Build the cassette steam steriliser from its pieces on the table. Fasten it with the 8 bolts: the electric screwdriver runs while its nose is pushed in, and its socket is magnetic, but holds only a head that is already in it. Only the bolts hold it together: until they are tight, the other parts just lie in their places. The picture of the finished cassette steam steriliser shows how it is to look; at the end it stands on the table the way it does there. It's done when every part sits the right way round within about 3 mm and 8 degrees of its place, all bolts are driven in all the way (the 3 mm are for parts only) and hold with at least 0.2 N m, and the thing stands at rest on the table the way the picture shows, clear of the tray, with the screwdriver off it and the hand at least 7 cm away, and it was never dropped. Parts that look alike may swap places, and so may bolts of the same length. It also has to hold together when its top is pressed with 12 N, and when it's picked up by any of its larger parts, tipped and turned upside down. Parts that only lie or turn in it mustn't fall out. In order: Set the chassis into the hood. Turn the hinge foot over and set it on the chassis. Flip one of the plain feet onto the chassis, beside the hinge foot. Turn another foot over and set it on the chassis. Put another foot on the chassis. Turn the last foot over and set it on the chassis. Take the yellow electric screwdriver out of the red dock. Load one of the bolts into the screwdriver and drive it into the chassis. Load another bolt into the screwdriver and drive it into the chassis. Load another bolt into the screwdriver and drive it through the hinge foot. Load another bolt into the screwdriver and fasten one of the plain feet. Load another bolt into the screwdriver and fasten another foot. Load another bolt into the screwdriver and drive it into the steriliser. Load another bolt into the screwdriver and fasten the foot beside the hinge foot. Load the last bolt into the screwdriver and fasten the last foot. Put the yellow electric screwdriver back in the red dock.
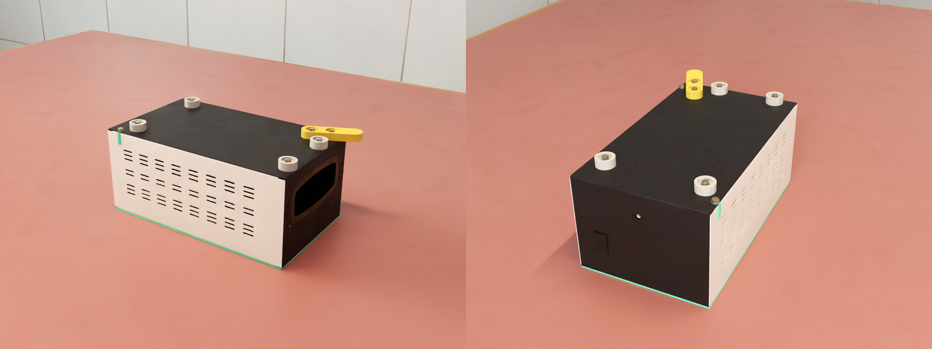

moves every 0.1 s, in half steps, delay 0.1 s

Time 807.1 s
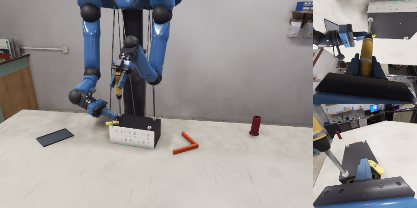C523 R455623495589530465464499407000e402599595 L454588505473577443590500457034e497600588

hold
hold
hold
hold
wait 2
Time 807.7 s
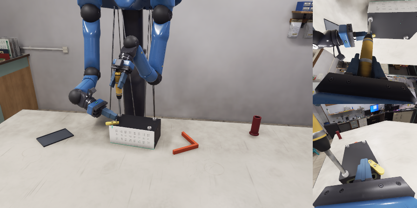C523 R455623495589530465464499407000e402599595 L454588505473577443590500457034e497600588

L500506498
L502508498
L502508498
L500508498
hold
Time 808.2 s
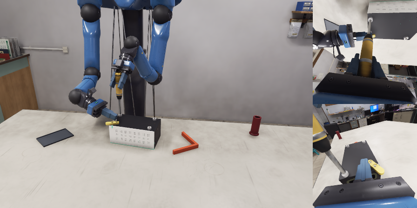C523 R455622495589530465464499407000e402599595 L455589506472577443590500457034e498600589

hold
hold
L500506496
hold
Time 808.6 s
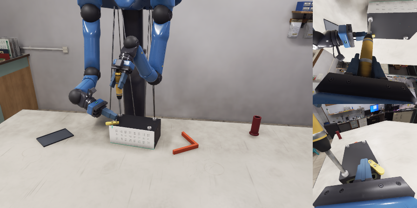C523 R455622495589530465464499407000e402599595 L455589505473577443590499457034e498600589

L500508498
L500510498
hold
hold
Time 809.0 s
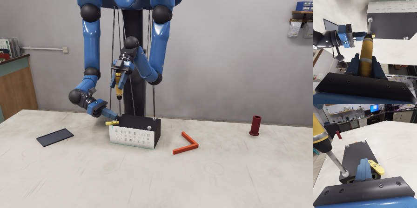C523 R455622495589530465464499407000e402599595 L455589505472577443590500457034e498600589

L500508500
L498512498
R500508500
hold
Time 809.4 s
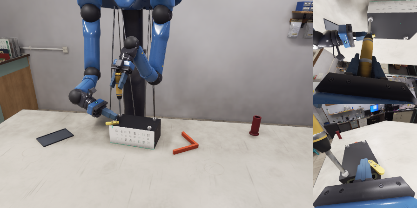C523 R455622495589530465464499407000e402599595 L455589506473577443590500457033e498600589

hold
hold
hold
L500506498
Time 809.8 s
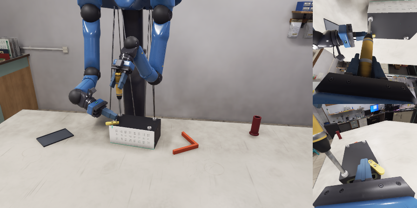C523 R455622495589530465464499407000e402599595 L455589506472577442590500457034e498600589

L500502498
L500500496
hold
hold
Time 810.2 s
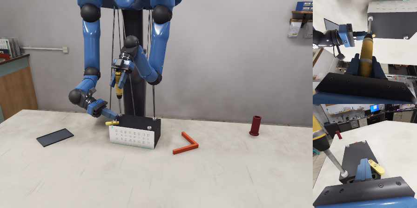C523 R455623495589530465464499407000e402599595 L455588505472577443590500457034e497600589

L500504498
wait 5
L500502498
L500500498
L502500498
L506502500
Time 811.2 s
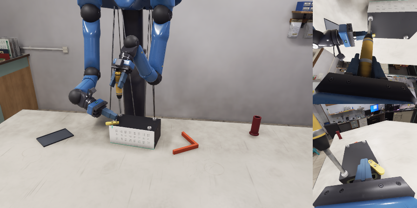C523 R455623495589530465464500407000e402599595 L455588505472577443590500457034e497600588

L504502502
L498502502
L494502498
L494504496
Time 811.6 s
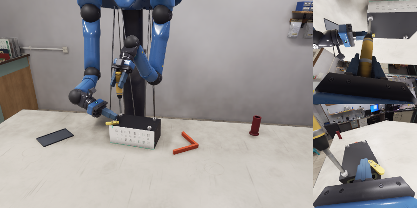C523 R455623495589530465464500407000e402599595 L455588506473577442590500457034e498600589

L496504494
L499502492
L504502494
L506502496
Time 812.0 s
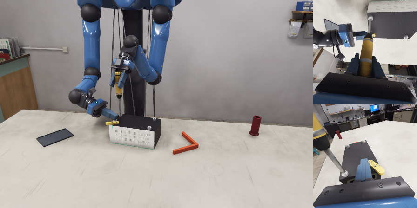C523 R455623495589530465464500407000e402599595 L455588505473578443590500456034e497599588

L504502500
L502502502
L498502502
L496504500
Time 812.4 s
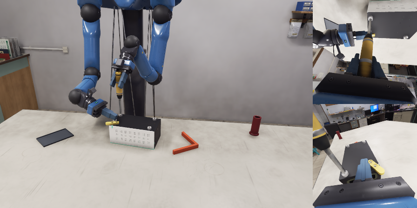C523 R455623495589530465464500407000e402599595 L455588505472577443590500457034e498600588

L496504498
L496504496
L498504496
L500502498
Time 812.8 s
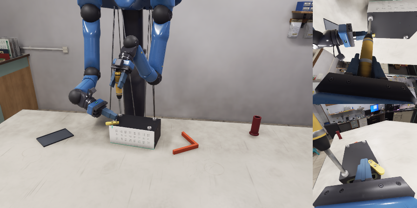C523 R455623495589530465464500407000e402599595 L454588505473577443590499457034e497600588

L502502500
hold
hold
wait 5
L500504496
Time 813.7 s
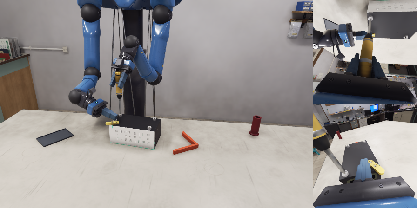C523 R455623495589530465464500407000e402599595 L455588505472577443590500457034e497600588

L500504494
L502502496
L504502498
L504504502
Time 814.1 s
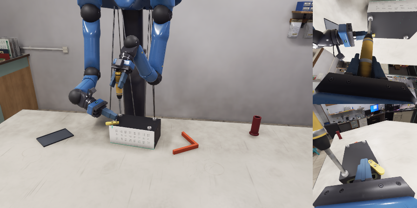C523 R455623495589530465464500407000e402599595 L455588505472577443590500457034e497600588

L500504504
L496502502
L494502498
L494504496
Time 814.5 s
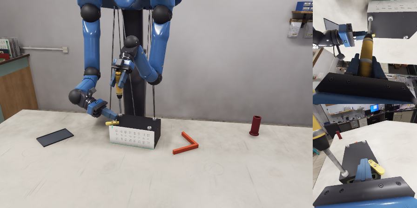C523 R455623495589530465464500407000e402599595 L455588506473577442590499457034e498600589

L496502494
L500502494
L504502496
L504502498
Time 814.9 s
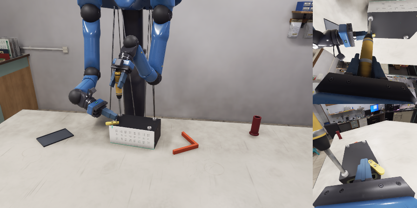C523 R455623495589530465464500407000e402599595 L454588505473578443590500457034e497599588

L504502500
L502502502
L498504502
hold
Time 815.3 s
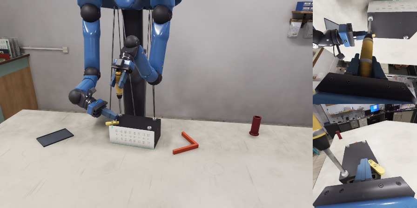C523 R455623495589530465464500407000e402599595 L455588505472577443590500457034e498600589

L500502498
R500506500 L500502496
hold
hold
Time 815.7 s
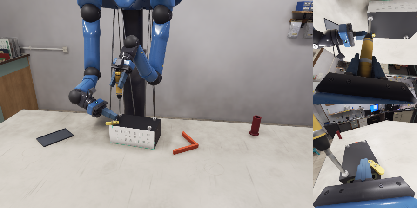C523 R455622495589530465464500407000e402599595 L455588505472577443590500457034e497600588

hold
R500508500
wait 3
L496502496
hold
L498502498
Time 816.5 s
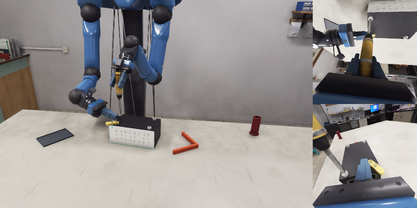C523 R455623495589530465464499407000e402599595 L455588505473577443590500457034e497600588

L500504500
hold
L498502502
L496502500
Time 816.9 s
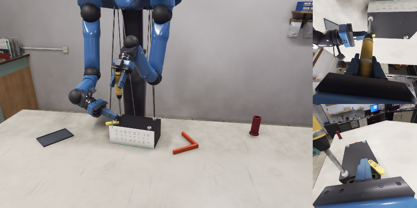C523 R455623495589530465464500407000e402599595 L454588505473577443590500457034e497600588

L494504498
L496502496
L498502494
L502500496
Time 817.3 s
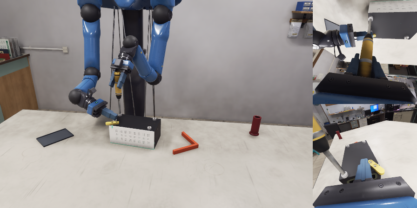C523 R455623495589530465464500407000e402599595 L454588506473578443590500457034e497600588

L504500498
L504500500
L502500502
L498500502
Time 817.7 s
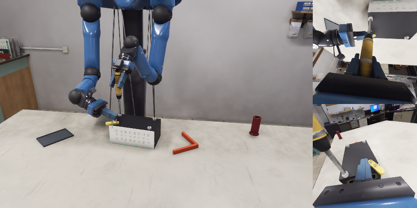C523 R455623495589530465464500407000e402599595 L454588505472577443590500457034e497600588

hold
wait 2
L500500498
hold
hold
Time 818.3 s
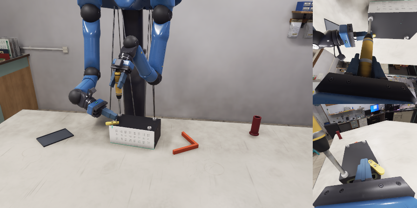C523 R455623495589530465464500407000e402599595 L454588506473577443590500457034e497600588

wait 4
L500500496
L502502496
L504504496
L506504500
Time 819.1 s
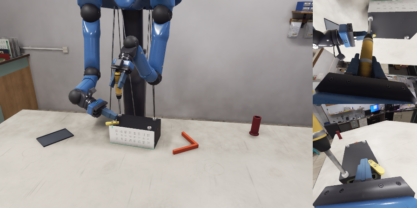C523 R455623495589530465464500407000e402599595 L454588505472577443590500457034e497600588

L504504502
L502504502
L498504502
L496504500
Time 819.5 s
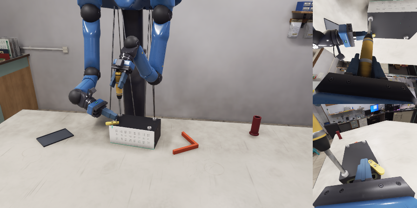C523 R455623495589530465464500407000e402599595 L455588506472577442590500457034e498600589

L496504498
L498504496
L500504496
L502506496
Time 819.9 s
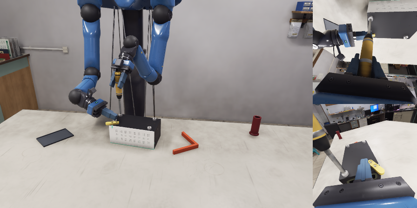C523 R455623495589530465464499407000e402599595 L454588505473577443590499456034e497600588

L502506498
L502506500
hold
L498504502
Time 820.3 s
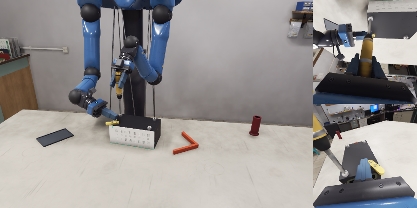C523 R455623495589530465464499407000e402599595 L455588505472577443590500456034e498600589

L498504500
hold
hold
hold
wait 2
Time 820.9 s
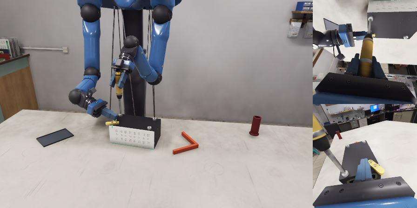C523 R455623495589530465464499407000e402599595 L455588505473577442590500457034e498600589

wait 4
L498508498
L500510498
L500510498
L500510500
hold
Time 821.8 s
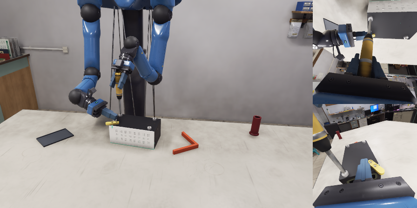C523 R455623495589530465464499407000e402599595 L455588505472577442590500457034e498600589

hold
hold
hold
hold
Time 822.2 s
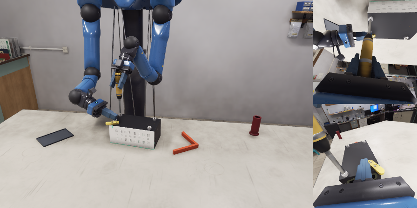C523 R455623495589530465464499407000e402599595 L455588506472577443590500457034e498600589

hold
hold
hold
hold
